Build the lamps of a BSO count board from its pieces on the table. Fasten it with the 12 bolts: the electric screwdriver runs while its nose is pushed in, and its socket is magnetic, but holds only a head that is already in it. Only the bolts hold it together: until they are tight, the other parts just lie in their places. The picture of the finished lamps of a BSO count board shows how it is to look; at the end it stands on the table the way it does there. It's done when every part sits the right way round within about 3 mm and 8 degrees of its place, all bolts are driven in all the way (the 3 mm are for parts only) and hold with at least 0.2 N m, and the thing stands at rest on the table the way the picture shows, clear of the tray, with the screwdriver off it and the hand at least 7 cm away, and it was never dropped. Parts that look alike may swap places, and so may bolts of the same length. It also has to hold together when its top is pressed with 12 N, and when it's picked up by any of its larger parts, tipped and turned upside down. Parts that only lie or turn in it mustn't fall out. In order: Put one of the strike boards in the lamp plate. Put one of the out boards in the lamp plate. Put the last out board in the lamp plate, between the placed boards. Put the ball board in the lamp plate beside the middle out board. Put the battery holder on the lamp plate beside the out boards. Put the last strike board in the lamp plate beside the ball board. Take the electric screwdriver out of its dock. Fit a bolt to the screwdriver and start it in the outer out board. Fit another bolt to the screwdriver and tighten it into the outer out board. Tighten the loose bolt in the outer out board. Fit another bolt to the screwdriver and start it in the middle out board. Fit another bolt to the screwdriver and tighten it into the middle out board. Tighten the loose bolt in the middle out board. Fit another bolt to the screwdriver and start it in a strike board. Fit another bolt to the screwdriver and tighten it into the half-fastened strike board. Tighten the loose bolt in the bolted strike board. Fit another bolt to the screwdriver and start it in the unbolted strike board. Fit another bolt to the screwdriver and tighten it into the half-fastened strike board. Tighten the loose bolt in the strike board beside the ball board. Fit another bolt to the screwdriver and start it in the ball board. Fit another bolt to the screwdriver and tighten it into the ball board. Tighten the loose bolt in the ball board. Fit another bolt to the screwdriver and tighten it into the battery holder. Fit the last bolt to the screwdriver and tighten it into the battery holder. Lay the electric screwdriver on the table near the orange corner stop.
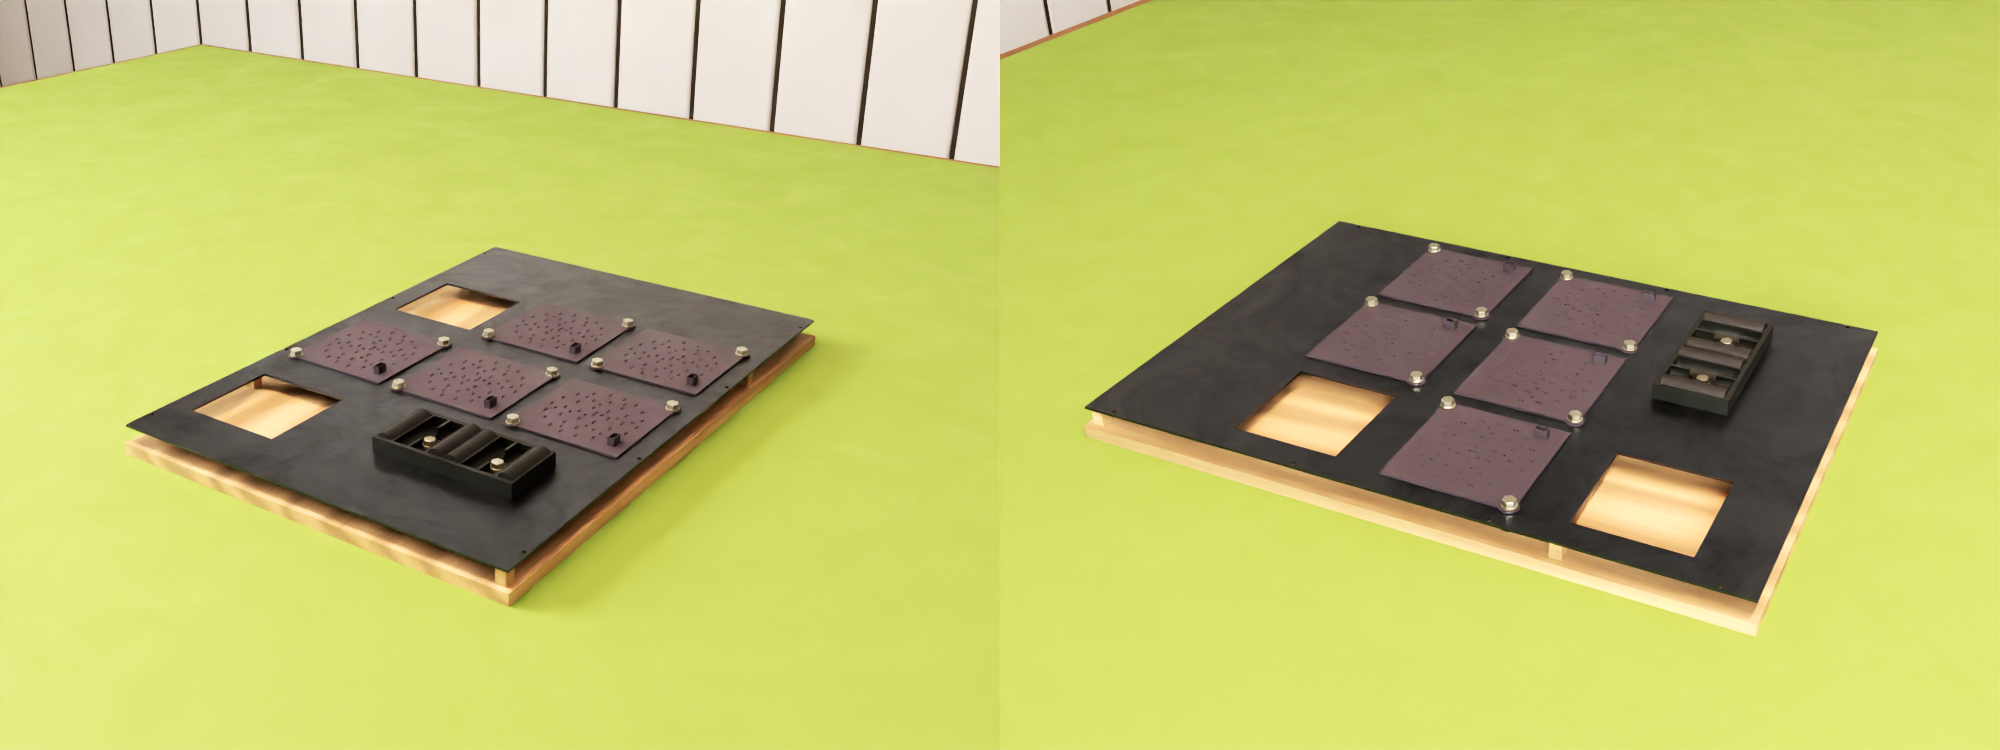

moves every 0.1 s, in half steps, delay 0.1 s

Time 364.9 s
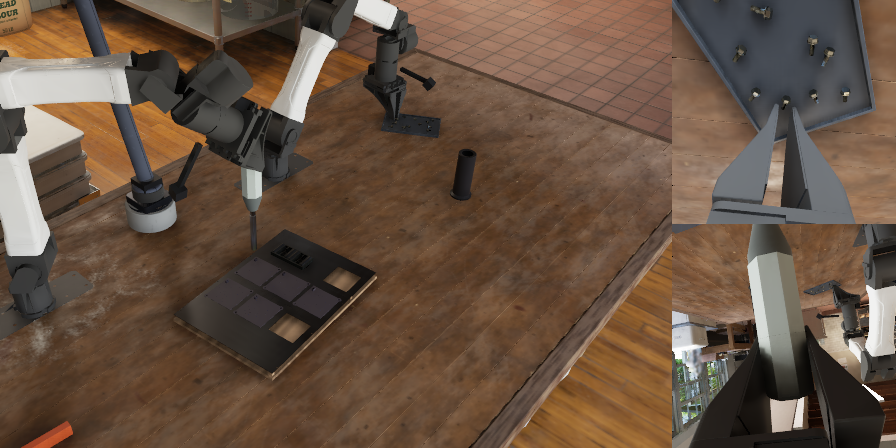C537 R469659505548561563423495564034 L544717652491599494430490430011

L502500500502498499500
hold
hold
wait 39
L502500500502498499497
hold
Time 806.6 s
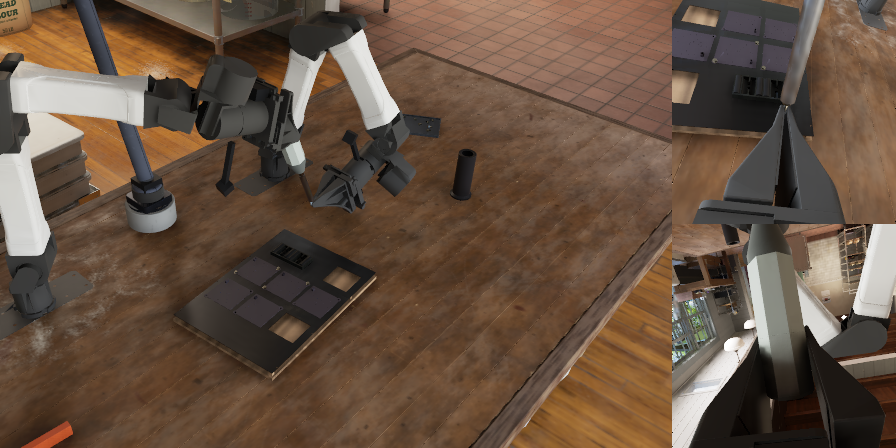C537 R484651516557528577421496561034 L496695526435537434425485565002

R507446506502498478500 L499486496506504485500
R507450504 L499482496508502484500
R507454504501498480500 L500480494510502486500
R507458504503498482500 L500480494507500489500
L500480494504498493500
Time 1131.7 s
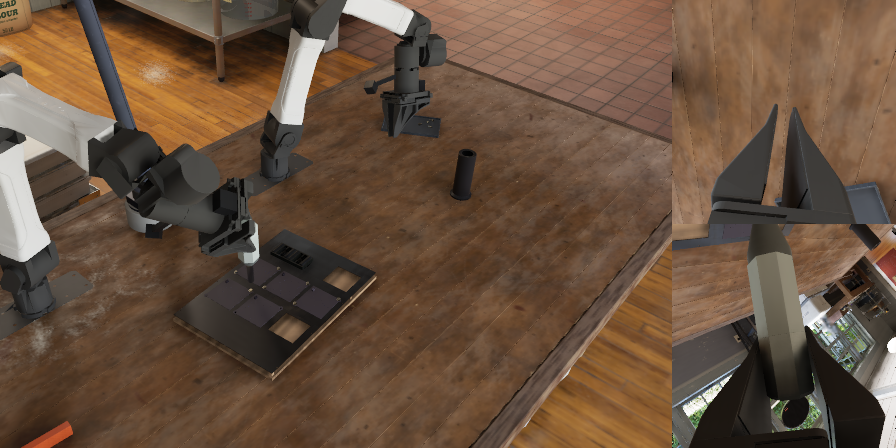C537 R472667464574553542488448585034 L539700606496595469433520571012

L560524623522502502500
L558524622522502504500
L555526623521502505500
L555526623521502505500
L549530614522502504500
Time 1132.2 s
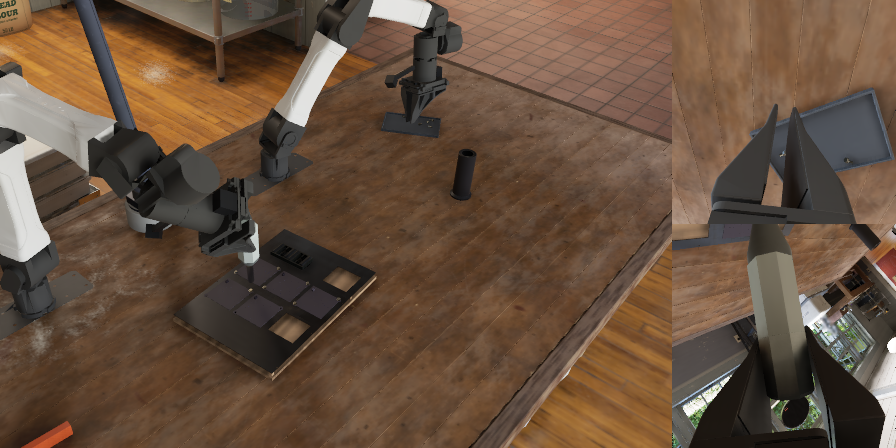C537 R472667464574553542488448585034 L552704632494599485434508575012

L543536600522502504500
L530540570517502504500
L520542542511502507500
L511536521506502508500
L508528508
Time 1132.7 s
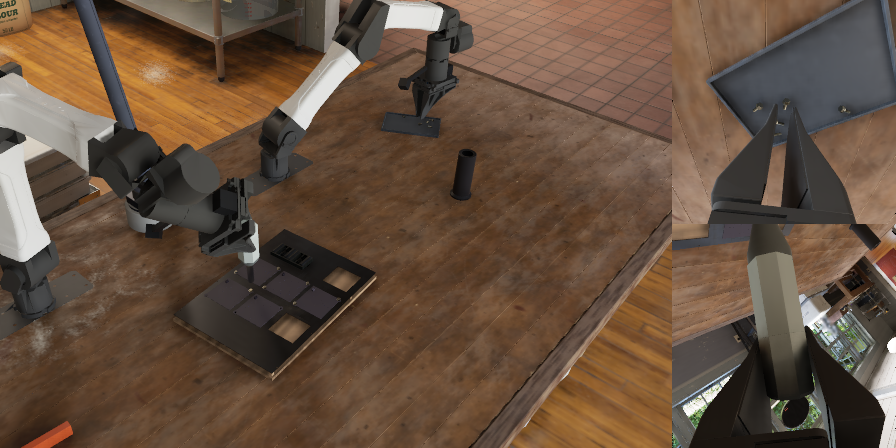C537 R472667464574553542488448585034 L559711645491600497435497576012

L503518503503502505500
L504512499
hold
hold
hold
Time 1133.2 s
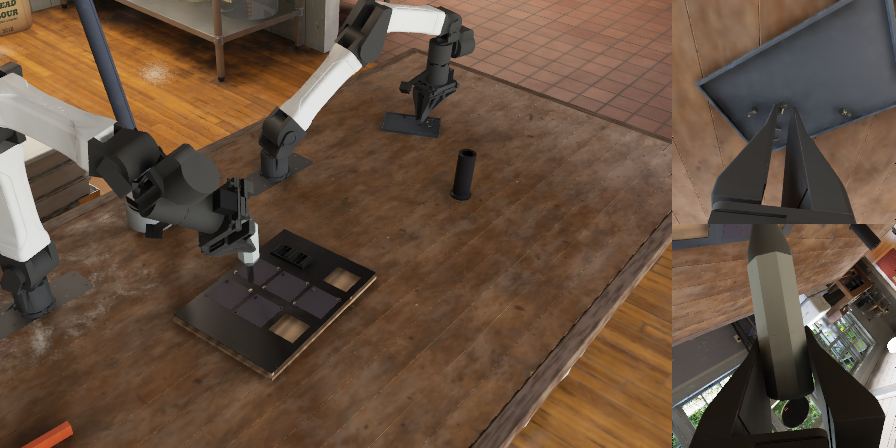C537 R472667464574553542488448585034 L559712645490599497436496577012

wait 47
L502510500500498502500
L500516500498496501500
L500522500498494501500
L500528500
L498532500497494503500
L496530499
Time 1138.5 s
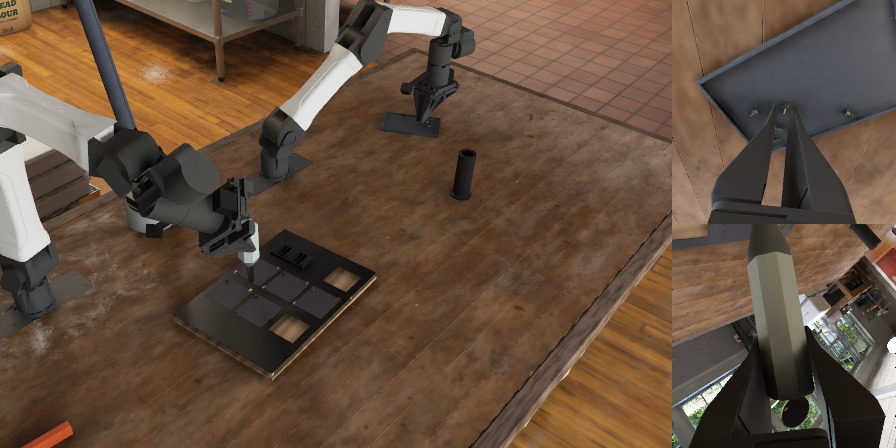C537 R472667464574553542488448585034 L559714646491600497434496575012

L496526499497494503500
hold
hold
hold
hold
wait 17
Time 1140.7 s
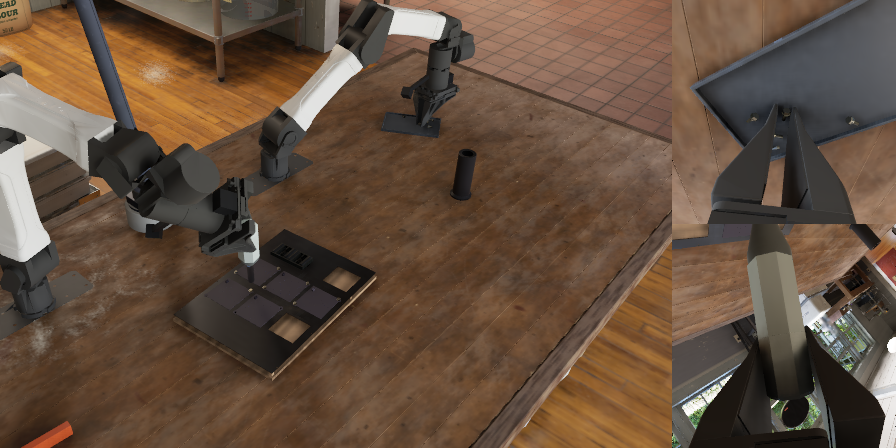C537 R472667464574552542488449585034 L559715646490599497433496574012

hold
hold
hold
hold
hold
hold
hold
hold
hold
hold
hold
hold
hold
hold
hold
hold
hold
hold
hold
hold
hold
L496516501497496503496
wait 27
L498512500498498501500
L502502500500500500500
L501490502
L500478506500502498500
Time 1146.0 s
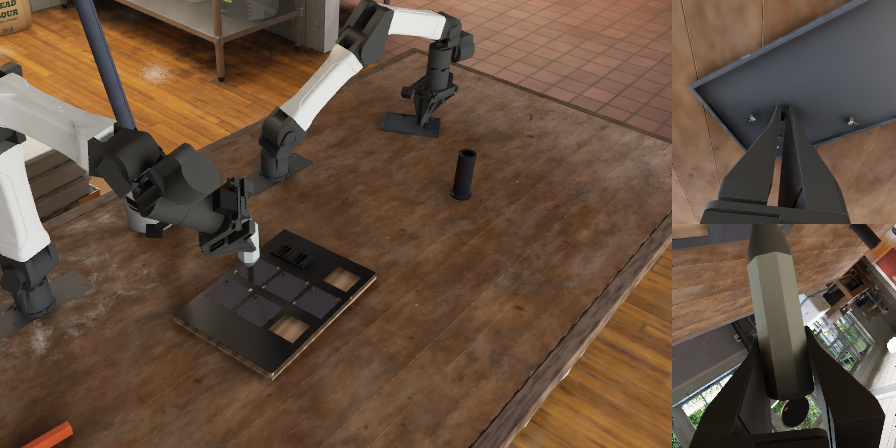C537 R472667464574552542488449585034 L559715646490599497433496574007

L498474508501504496500
L494486507
L492494506500504498500
L493498504500504498500
L497498503
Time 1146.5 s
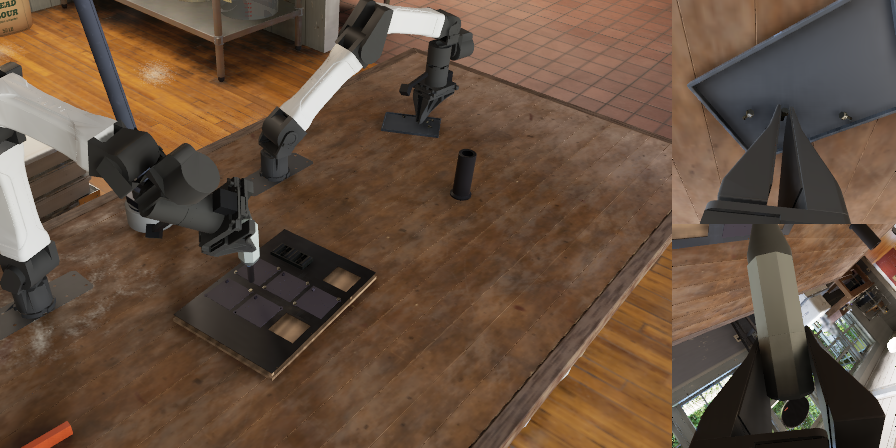C537 R472667464574552542488449585034 L558714647490599496435496576007

L499498504
L499496504
hold
hold
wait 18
L499492504500502498507
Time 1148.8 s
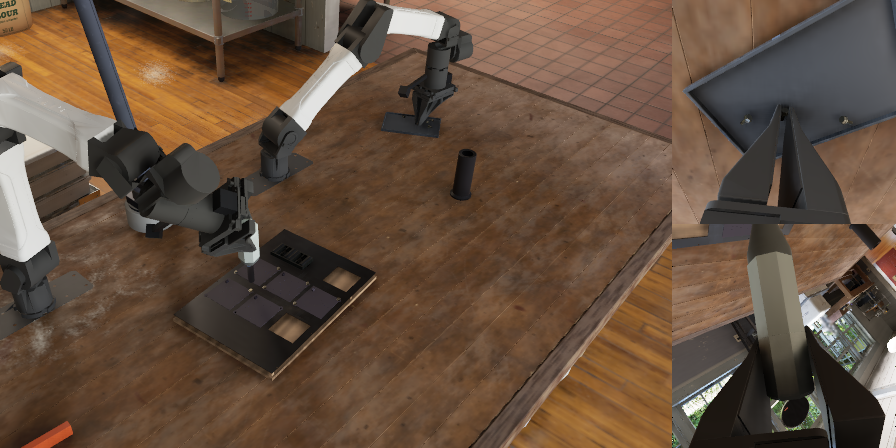C537 R473667464574552542488449585034 L558715646490599497435496576007

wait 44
L501492502
L504490501500500498500
L503488503
L503482503
L501478504502500499500
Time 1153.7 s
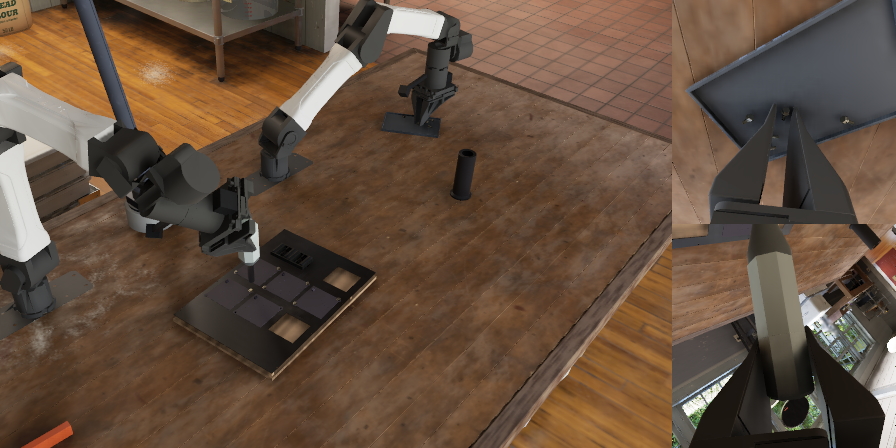C537 R473667464574552542488449585034 L558714646490599496435497576014

L499478504504500499503
L497480505
L495482505504500499496
hold
hold
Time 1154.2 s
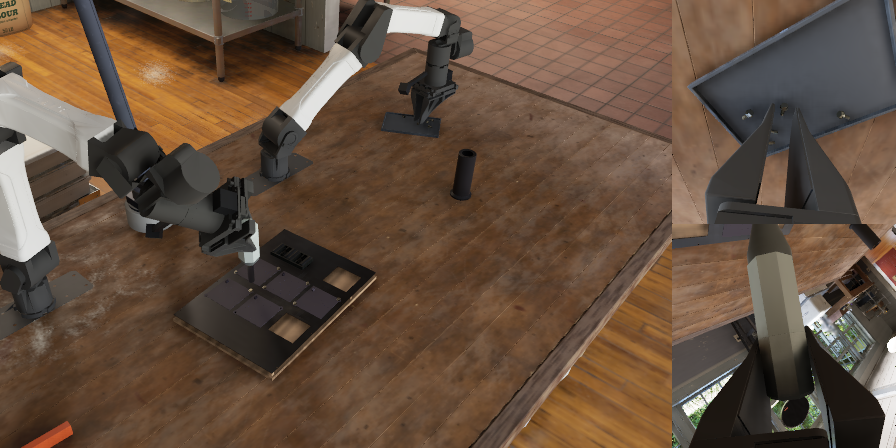C537 R473667464574552542488449585034 L558713646490599497435496576013

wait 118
L500492502500498498500
L500502500500498500500
L500508498
L500512498498498500500
L499516498498496500500
L499516496
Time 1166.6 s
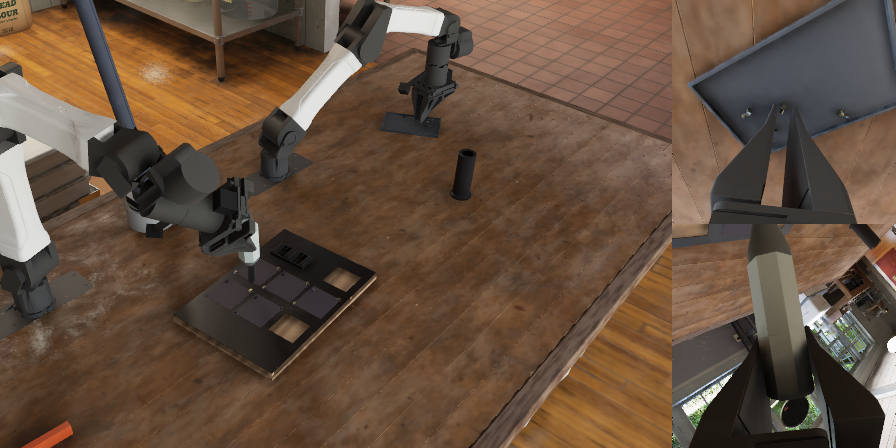C537 R473667464574552542488449585034 L558714646490599497435496576013

L499516498
L500512498498498501500
L500508498
hold
hold
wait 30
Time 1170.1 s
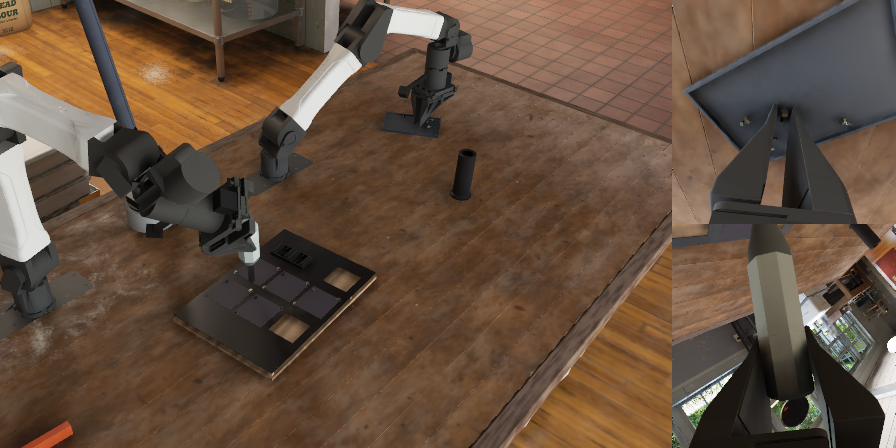C537 R473667464574552542488449585034 L558715646490599496435496576013

hold
hold
hold
hold
L500508498498498500495
hold
hold
hold
L500508498
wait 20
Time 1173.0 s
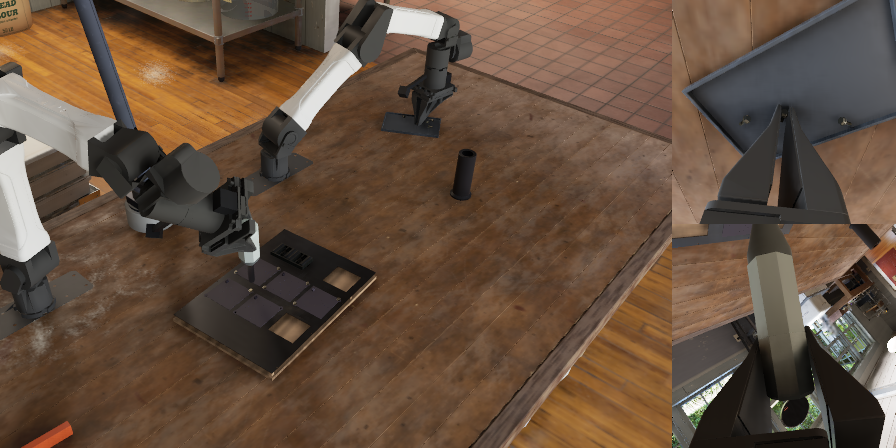C537 R473667464574552542488449585034 L558715646490599496435496575007

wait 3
L502500499
L504488501500500498500
L504480501
L503478503501502496500
L502486500
L502496500
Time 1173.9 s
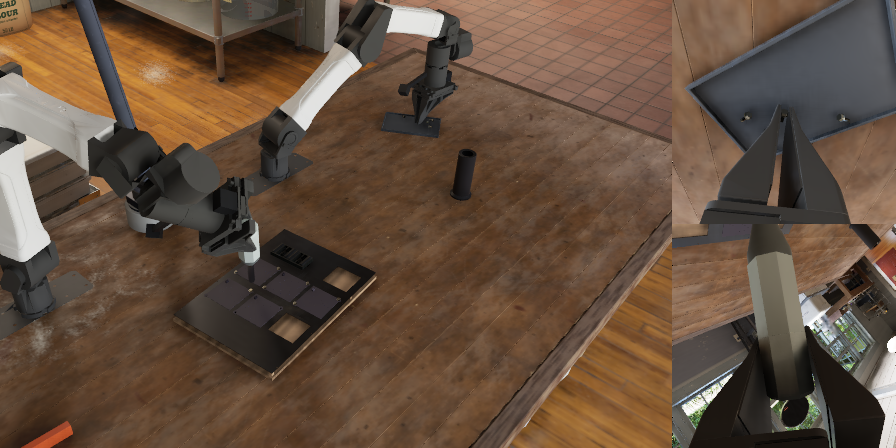C537 R473667464574552542488449585034 L558714646490599497435496576007

L500500500
L498500500500502498500
L500498500
hold
hold
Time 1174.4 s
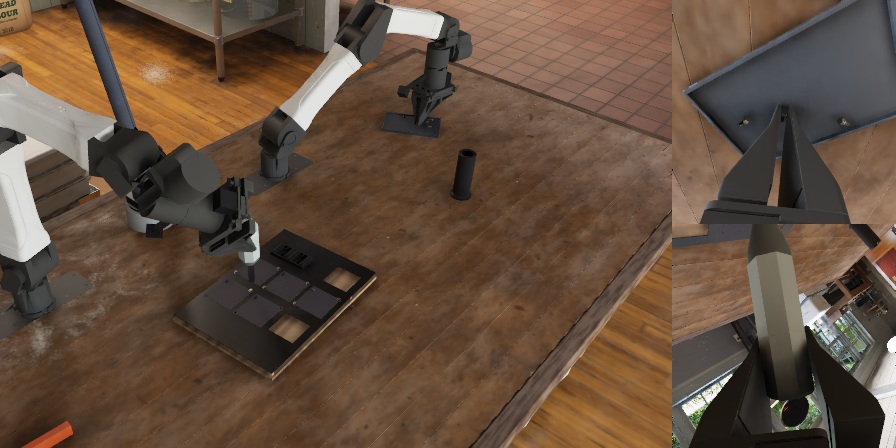C537 R473667464574552542488449585034 L558715646490599497435496576007

hold
L500494500
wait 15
L500492500500502498508
hold
hold
hold
hold
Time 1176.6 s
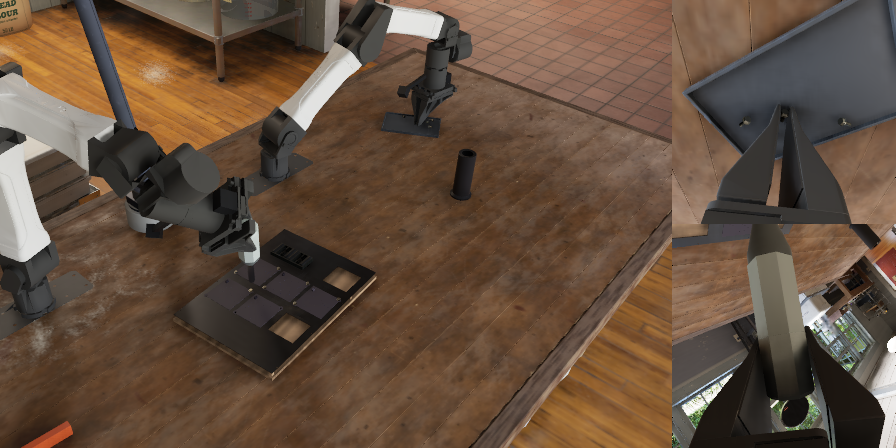C537 R473667464574552542488449585034 L558715646490599496435496576015

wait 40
L501492502
L502490500500500498500
L503486503
L504484501
L504482501502502499500
L501486502500504500503
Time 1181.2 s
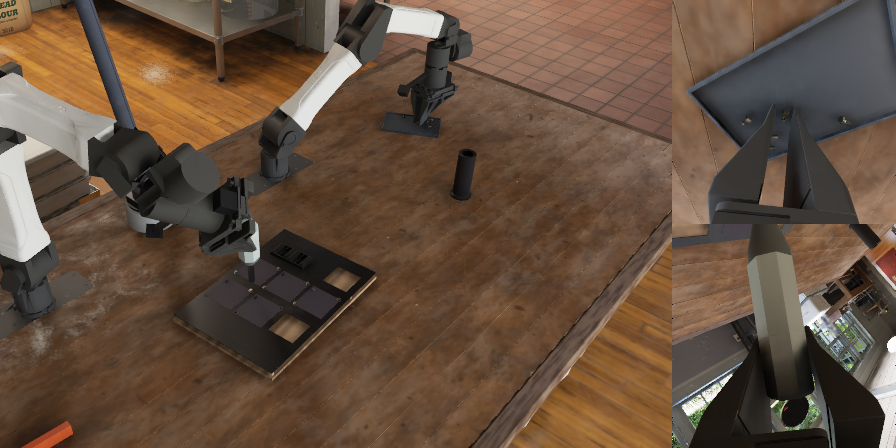C537 R473667464574552542488449585034 L558714646490599496435496576015

L501488504500506500500
L501494504501508502495
hold
hold
hold
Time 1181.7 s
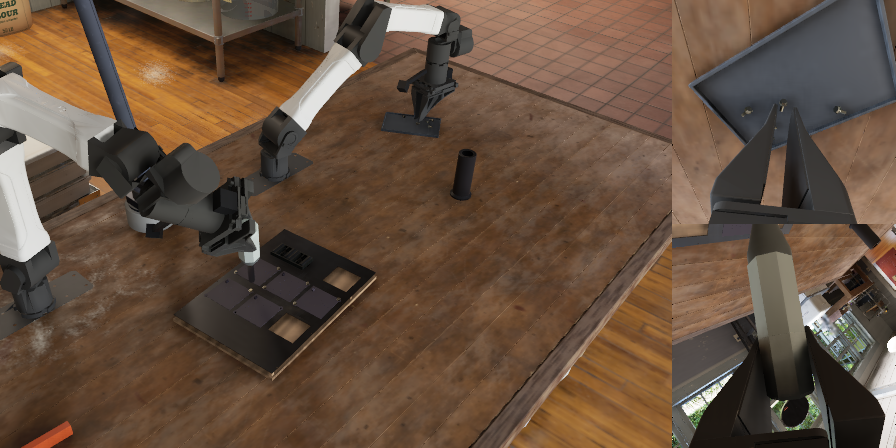C537 R473667464574552542488449585034 L558712646490599497437496578013

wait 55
L500506500500502502500
L500504498500500500500
L502506499500498498500
hold
L501508496499498498500
L501508496
L501508496499496498500
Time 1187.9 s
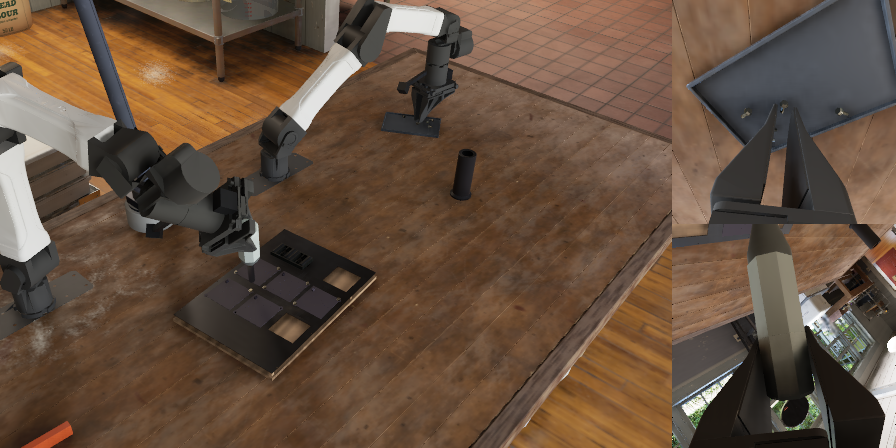C537 R473667464574552542488449585034 L558714646491600497437497577013

L500504498
hold
hold
L502494500500498498500
hold
L502494500
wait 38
L502494500500498498495
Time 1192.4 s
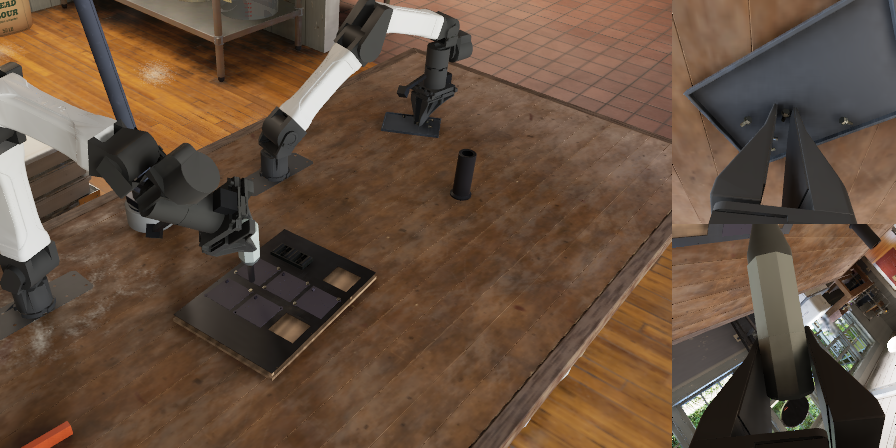C537 R473667464574552542488449585034 L558715646490599496436497577013

hold
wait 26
L502490499500500498500
L502486499500502500500
L501484502502502500500
L503486505502504499500
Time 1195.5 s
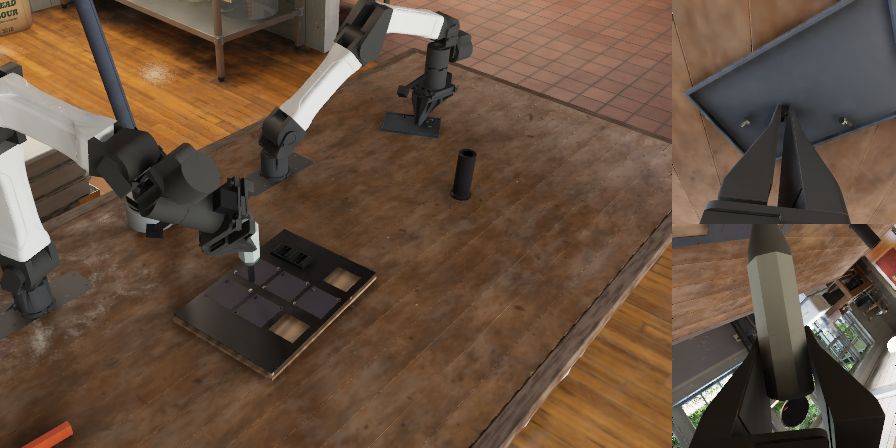C537 R473667464574552542488449585034 L558714646490599496437497577007

L501498502502504499500
L500506500
L498508500502504500500
L498508500
hold
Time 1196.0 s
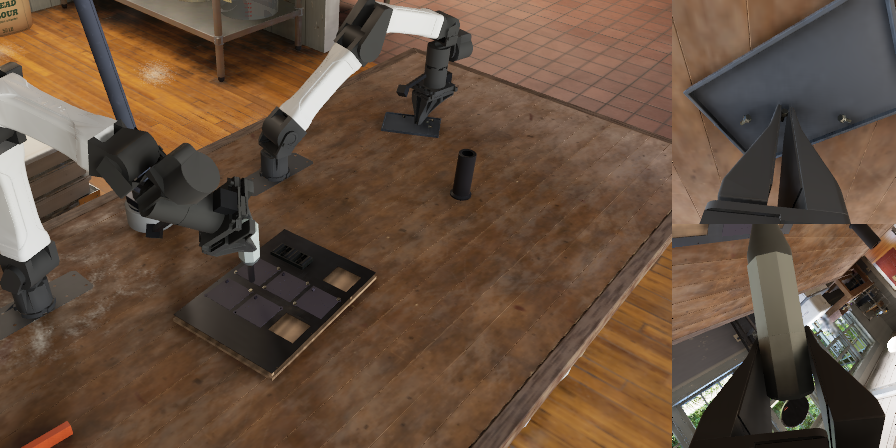C537 R473667464574552542488449585034 L558715646490599497438496578007

hold
hold
hold
hold
hold
hold
hold
hold
hold
hold
hold
hold
hold
hold
hold
hold
hold
hold
hold
L500500500500502500508
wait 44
L502494500
L502490500500500498500
L503486503500498498500
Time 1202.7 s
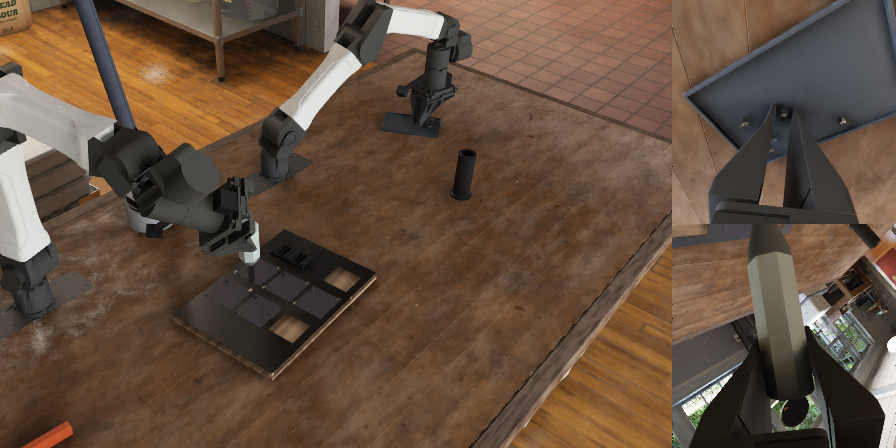C537 R473667464574552542488449585034 L557715646490599496437496578015

L506480501502498499500
L505474503503496497500
L502474507503492497503
L501478502501492496500
L503480503501492496496
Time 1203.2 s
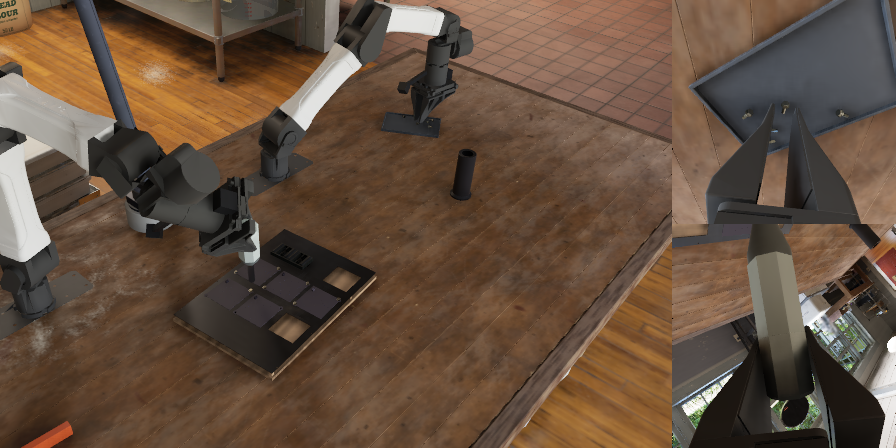C537 R473667464574552542488449585034 L558712646490599497435496576018

hold
hold
L501488504
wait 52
L500494502500500498500
L500502500500502500500
L500508498500506500500
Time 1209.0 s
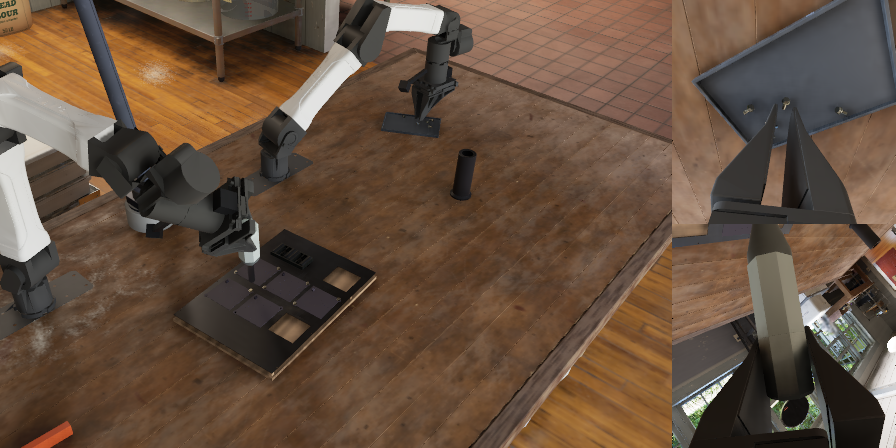C537 R473667464574552542488448585034 L558712646491600497435496576012

L498512500500508500500
L498516500500508500500
L499516498500510500500
L500512498500508500500
L500508498500508500500
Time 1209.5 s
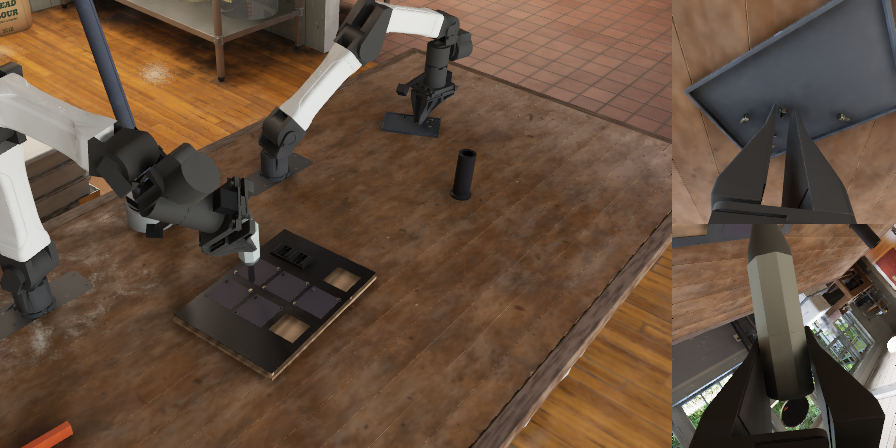C537 R473667464574552542488448585034 L558715646490599497439497579012

L500506498
hold
hold
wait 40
L500502498502502500496
hold
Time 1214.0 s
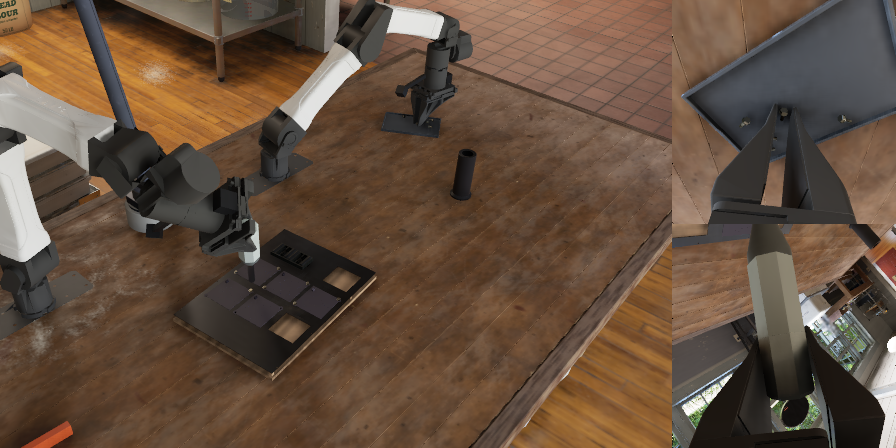C537 R473667464574552542488448585034 L558715646490599497440496580007

L501502496500502500500
L501502496500502500497
hold
hold
L501502496500502500515
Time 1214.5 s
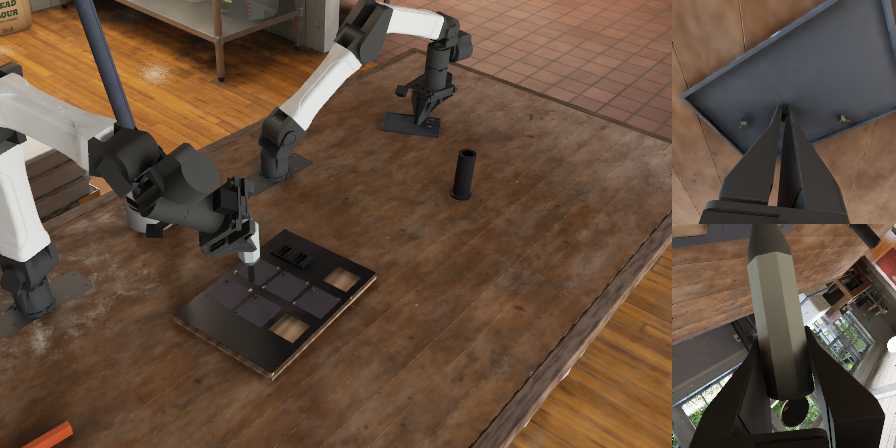C537 R473667464574552542488448585034 L558715646490599497440496580008

R500500500500500500500 L500500500500500500500
L497500505502500500489
hold
hold
hold
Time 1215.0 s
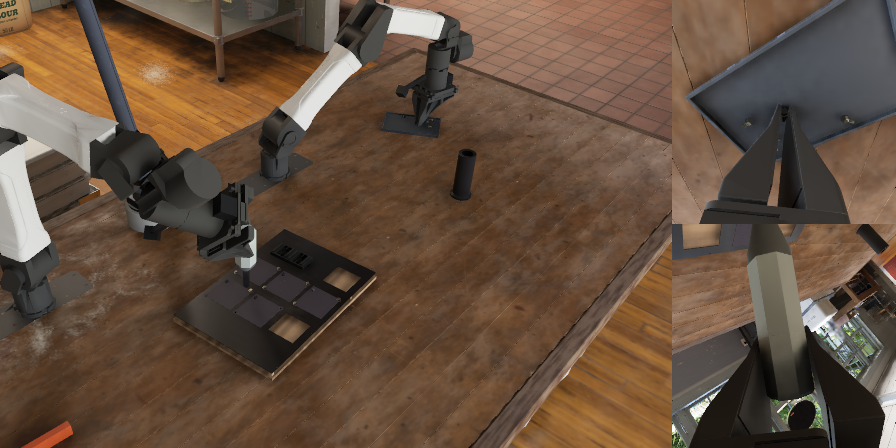C537 R472669463572556541491449585034 L558715646490599497440497580006

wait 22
L500500502
L500496502
L501488502
L502484500
hold
hold
hold
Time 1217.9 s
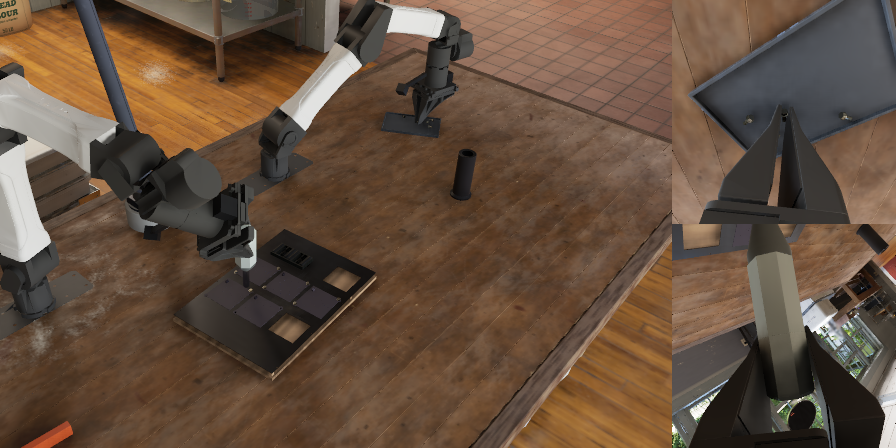C537 R472669463572556541491449585034 L558714646490599497440497580006

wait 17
L501494502
L501492502502496499500
L501488502502494499500
L501486504502492499500
L500486506502490499500
L500494508503488497500
L500502508
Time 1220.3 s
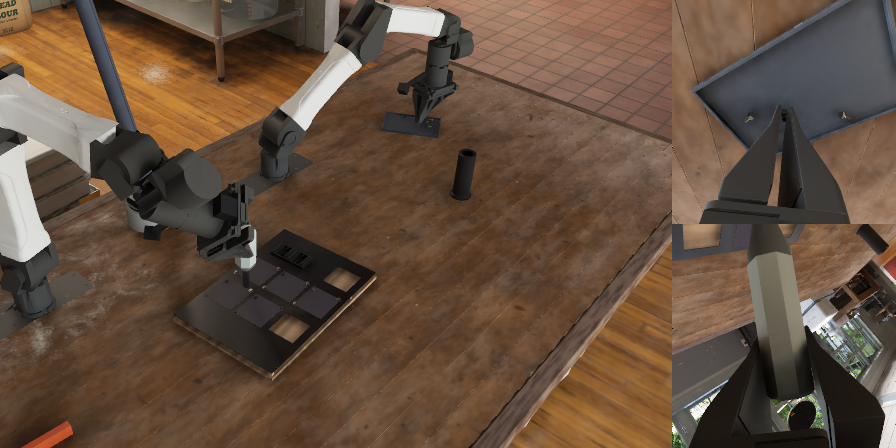C537 R472669463572556541491449585034 L558713646490599497436496577006

L499506506502492499500
L497504503
hold
L497498503
hold
